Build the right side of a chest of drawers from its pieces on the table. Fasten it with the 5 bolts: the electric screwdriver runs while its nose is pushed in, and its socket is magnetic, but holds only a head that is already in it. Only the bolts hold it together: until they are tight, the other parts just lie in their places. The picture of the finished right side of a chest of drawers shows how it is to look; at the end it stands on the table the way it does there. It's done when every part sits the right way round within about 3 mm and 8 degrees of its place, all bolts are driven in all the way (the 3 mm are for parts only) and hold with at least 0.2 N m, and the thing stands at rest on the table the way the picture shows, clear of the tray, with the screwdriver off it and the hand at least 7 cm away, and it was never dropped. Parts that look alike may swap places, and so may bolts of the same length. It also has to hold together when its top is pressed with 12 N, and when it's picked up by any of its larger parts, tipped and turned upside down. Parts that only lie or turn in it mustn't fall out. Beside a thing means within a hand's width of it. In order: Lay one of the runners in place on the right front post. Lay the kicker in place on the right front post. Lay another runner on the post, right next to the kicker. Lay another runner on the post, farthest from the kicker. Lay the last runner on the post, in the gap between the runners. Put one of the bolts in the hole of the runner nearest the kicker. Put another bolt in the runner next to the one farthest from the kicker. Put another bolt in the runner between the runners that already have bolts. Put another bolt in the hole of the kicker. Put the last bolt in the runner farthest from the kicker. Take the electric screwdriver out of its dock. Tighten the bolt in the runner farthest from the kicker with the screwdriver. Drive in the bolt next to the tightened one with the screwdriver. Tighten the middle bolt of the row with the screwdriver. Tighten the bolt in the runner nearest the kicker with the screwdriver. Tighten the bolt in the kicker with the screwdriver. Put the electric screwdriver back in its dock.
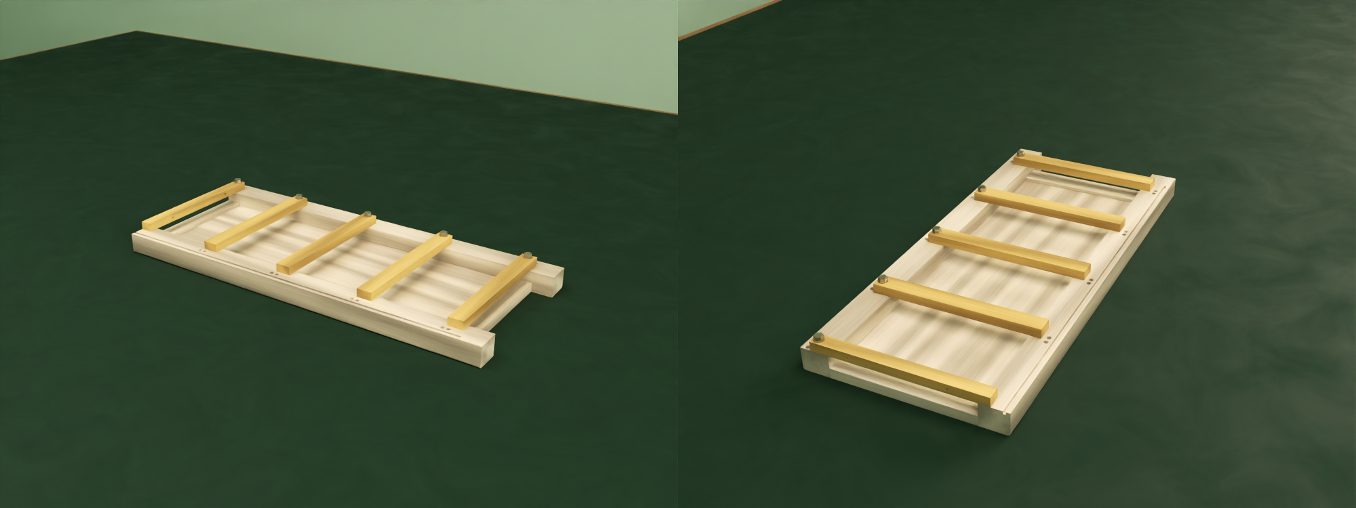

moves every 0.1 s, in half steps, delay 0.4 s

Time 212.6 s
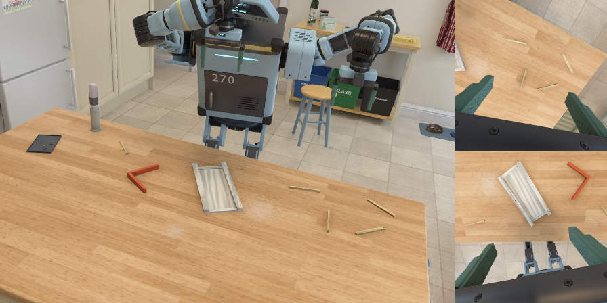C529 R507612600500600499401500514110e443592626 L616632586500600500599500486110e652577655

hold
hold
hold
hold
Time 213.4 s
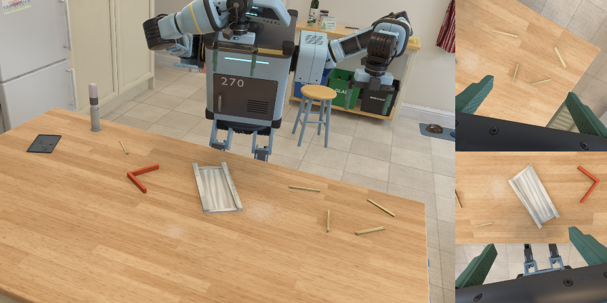C529 R516612593500600499401500514110e452592618 L625631580500600500599500487110e661577649

hold
hold
hold
hold
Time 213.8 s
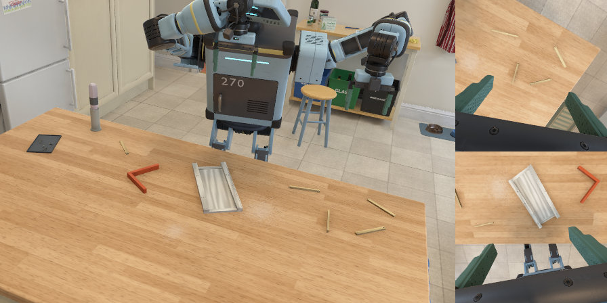C529 R516612593500600499401500514110e452592618 L626632580500600500599500487110e661577649

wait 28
L506502501
L517504501498496499500
L530506502497492501500
L542512505497492501500e518516519
L553518507497490501500
L561526509497488501500e528530527
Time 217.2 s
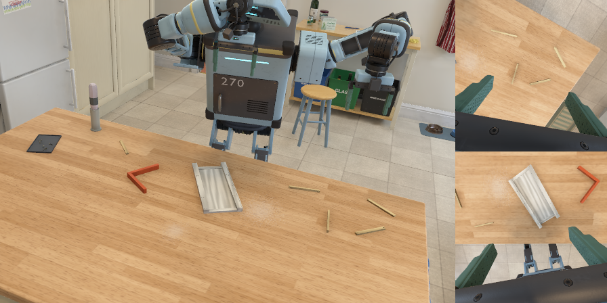C529 R516612593500600499401500514110e452592618 L626632580500600500599500487110e661577649

L565534510497486501500
L566542513499486502500
L562552513501488503500e528554525
L555562513501490503500
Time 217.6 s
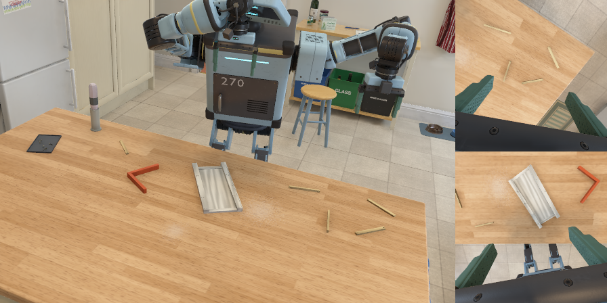C529 R516612593500600499401500514110e452592618 L638636581499600497600501496110e667584655

L545570513500492504500
L535578510500494504500e523572512
L520582504503498503500e517576501
L505586498506502502500e511578489
